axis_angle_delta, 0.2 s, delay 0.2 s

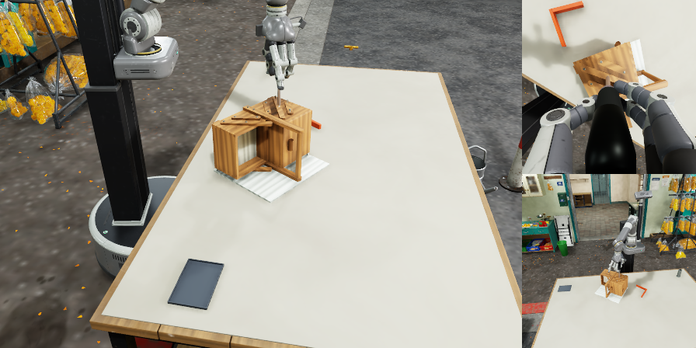R 546 -353 313, 0 -1 -100, 41 -91 1, 18, tips 0 -23 175, 30 16 178, 0 18 177, -30 95 176. Base. Camera 486 -1762 855, 1 84 -55, 100 -1 0

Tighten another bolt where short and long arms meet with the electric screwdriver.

position: -0.1 0.0 -0.5; rotation: -0.22 0.98 0.01 0.5; gripper: 0.3; thumb: 0.0 2.2 -1.0; index: 0.0 -1.8 -0.7; middle: 0.0 -1.5 -0.6; ring: 0.0 0.0 0.0
base: 0.0 0.0 0.0
